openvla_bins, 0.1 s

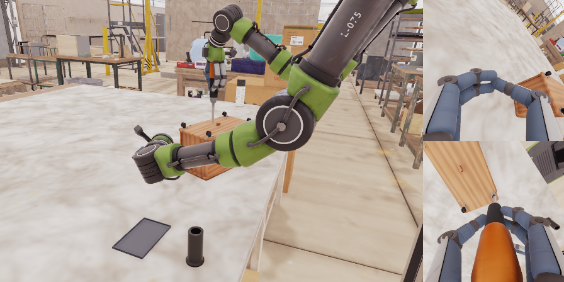R 6 -195 1081, -4 93 36, 51 33 -79, 19, tips 0 -18 144, 12 20 147, -12 17 146. L -208 31 955, -50 10 86, 61 -66 43, 0, tips 0 4 129, 12 -3 130, -12 -5 131. Base. Camera 565, 4 -93 -35

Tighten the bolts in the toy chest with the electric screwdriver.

128 128 128 128 128 128 9 128 128 128 128 128 128 128 128 128 128 128 128 128 128 128 0 128 128 128 128 128 128 128 128 128 128 128 128
